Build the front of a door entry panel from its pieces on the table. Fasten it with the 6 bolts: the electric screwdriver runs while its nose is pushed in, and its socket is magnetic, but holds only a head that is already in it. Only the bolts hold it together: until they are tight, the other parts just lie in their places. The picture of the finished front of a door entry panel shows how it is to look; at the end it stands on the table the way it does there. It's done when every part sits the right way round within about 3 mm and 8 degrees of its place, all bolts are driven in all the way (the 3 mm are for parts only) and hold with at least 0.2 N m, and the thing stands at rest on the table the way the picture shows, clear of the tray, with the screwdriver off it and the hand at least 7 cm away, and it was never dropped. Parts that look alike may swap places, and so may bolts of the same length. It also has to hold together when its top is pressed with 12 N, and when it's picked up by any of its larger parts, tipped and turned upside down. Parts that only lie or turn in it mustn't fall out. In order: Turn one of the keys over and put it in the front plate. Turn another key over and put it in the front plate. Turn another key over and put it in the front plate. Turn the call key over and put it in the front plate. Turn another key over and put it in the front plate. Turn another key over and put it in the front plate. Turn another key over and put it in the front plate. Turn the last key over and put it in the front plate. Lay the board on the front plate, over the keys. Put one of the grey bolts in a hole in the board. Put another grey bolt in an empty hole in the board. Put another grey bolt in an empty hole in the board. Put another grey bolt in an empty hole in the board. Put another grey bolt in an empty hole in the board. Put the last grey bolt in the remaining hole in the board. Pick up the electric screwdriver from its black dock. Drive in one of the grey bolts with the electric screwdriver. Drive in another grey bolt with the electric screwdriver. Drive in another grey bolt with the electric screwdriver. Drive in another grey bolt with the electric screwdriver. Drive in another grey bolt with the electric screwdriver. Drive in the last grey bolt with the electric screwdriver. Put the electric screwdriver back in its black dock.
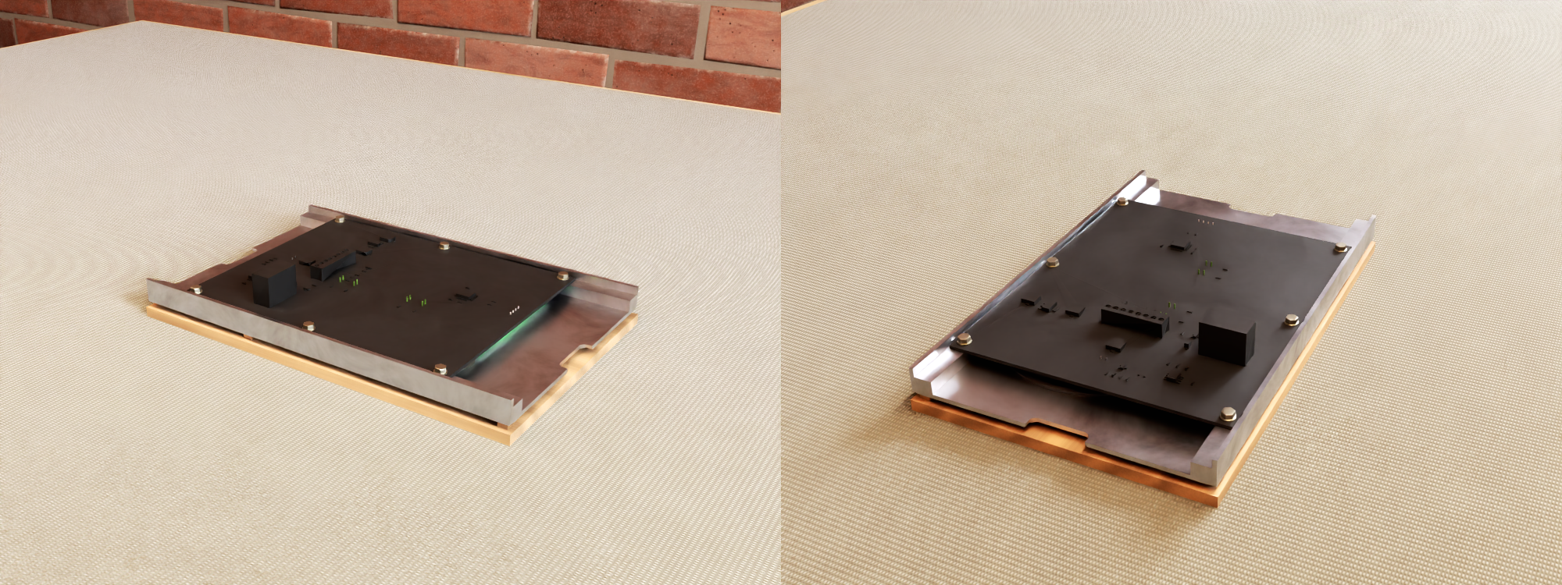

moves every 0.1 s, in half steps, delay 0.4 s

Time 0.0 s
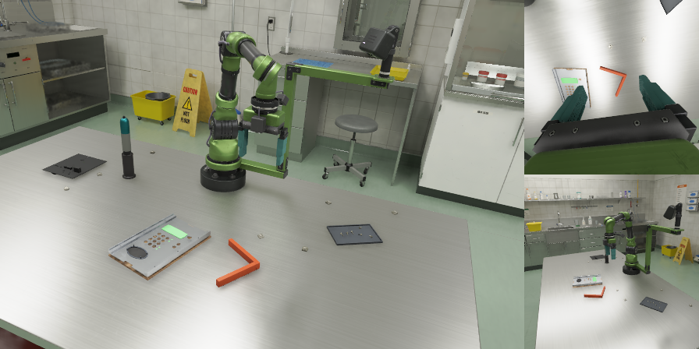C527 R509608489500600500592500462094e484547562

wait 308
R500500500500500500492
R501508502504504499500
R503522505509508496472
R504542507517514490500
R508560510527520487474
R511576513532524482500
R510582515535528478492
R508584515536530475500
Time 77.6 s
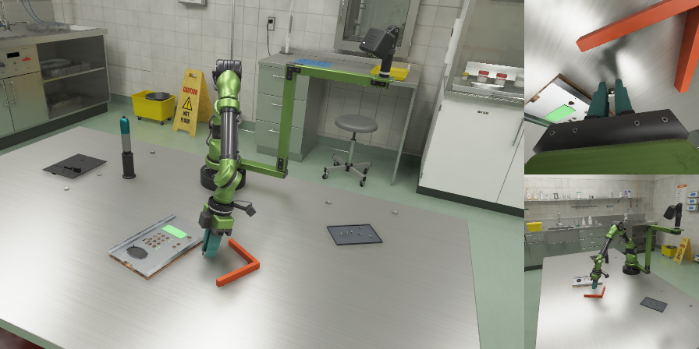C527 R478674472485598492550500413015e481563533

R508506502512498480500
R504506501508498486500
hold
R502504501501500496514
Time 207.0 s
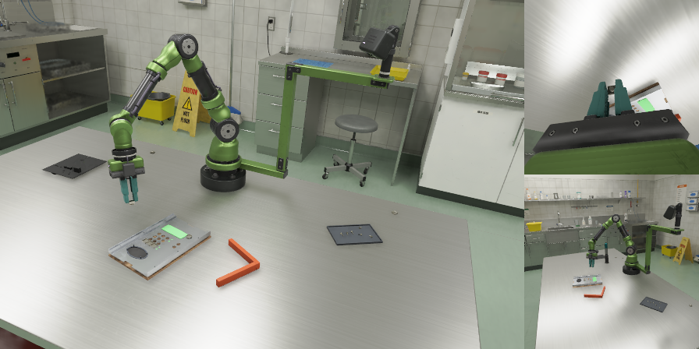C527 R416664511514596475587500549015e443554568

R499520502511500505500
R496508507518500511500
R494502509523500515500
R493502511525500513500
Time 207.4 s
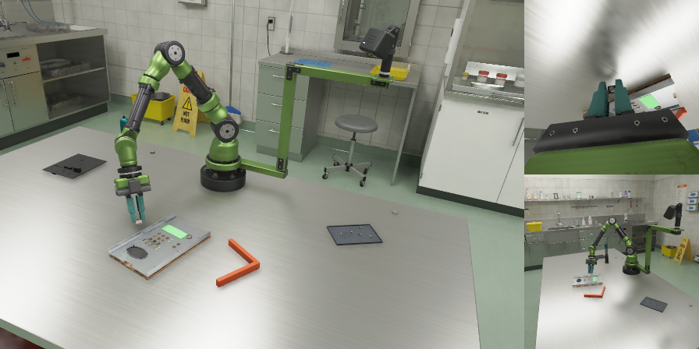C527 R421673504519593467588499548015e435559565

R493504511525500513500
R493504511525500513500
R493506511525500515500
R493508511525502515500
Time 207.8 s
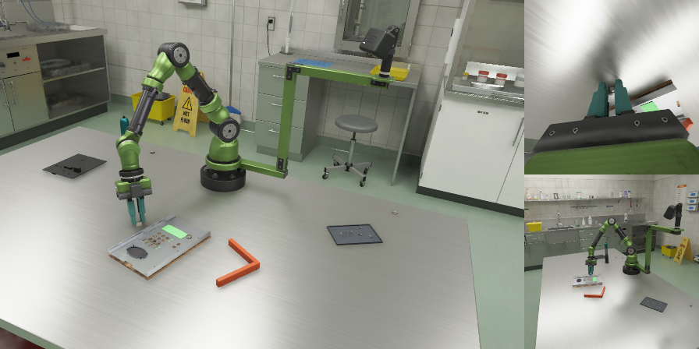C527 R420673505511598482587499549016e441558558

R496506507523502513500
R496506505518500509500
R496506505512500508500
hold
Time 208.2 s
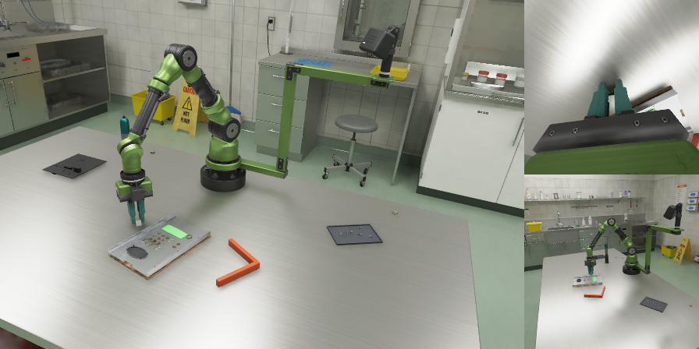C527 R419674507501600499588500548015e448558550

R499504502503500503514
R499504502502500501508
hold
hold
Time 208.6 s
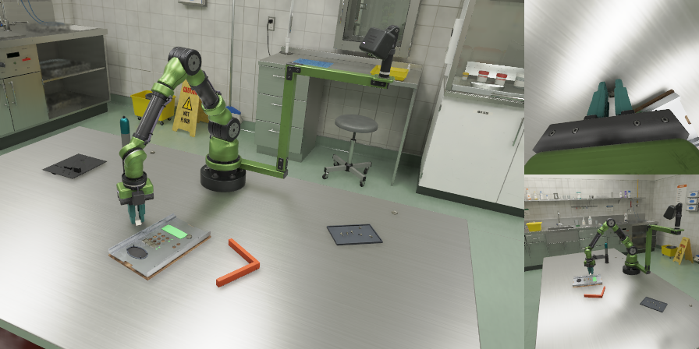C527 R418674508495600509588500548015e451559546

hold
hold
R500500500498500499500
R501496498495500496500
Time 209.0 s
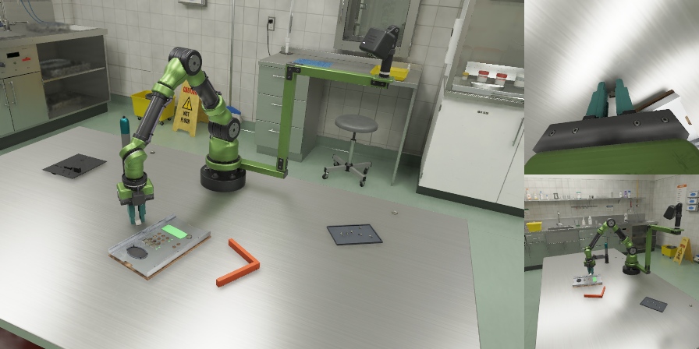C527 R418674508495599509588500548029e451559546

R501492496488500492500
R505490491475500487500
R509488488464500480506
R511486482457500476500
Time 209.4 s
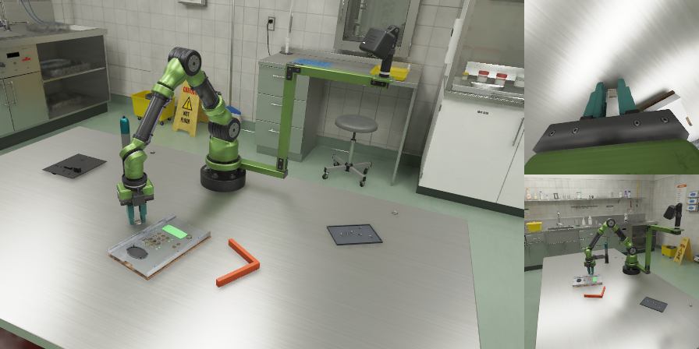C527 R418674508496600508588500548023e450559546

R510488480457500476500
R506490485464500480500
R505494491475500487500
hold
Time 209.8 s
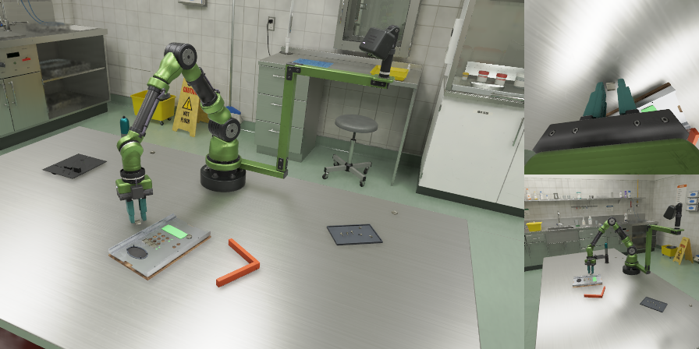C527 R420672505510598483588499548023e443557557

hold
R500500500
hold
hold
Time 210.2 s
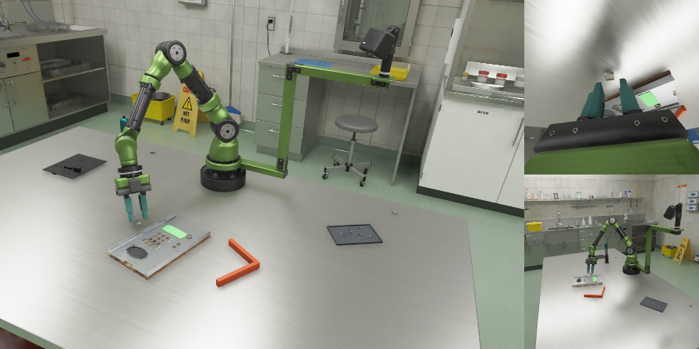C527 R421670503519592465588500548029e436558566

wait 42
R499502504509502505500
R495506509520502510500
R492508514535504518500
R489510518542504522500
R492510514538504521500
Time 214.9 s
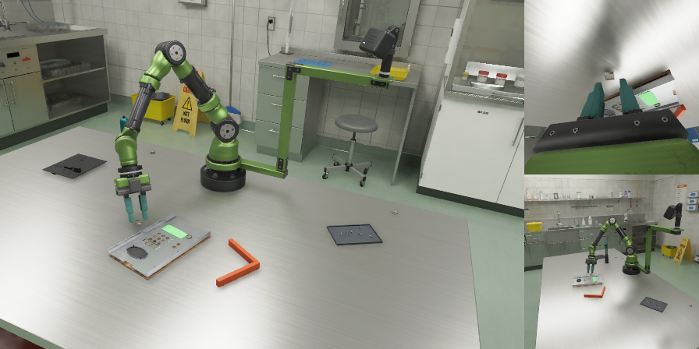C527 R421671503518593467588500548029e437558565

R492512512529504516500
R496510507516502509500
R498506501
R500504500
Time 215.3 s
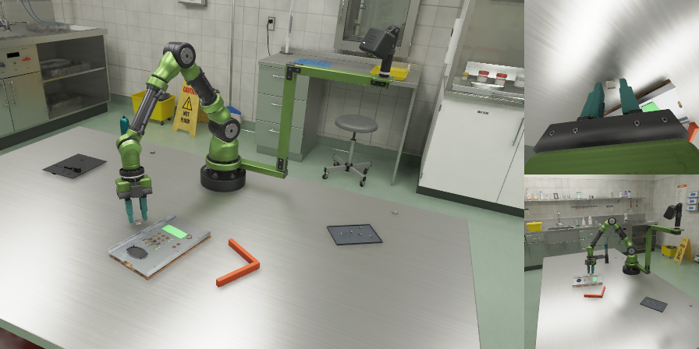C527 R419673507504600493589499545029e447557553

R500502500500500500497
hold
hold
hold
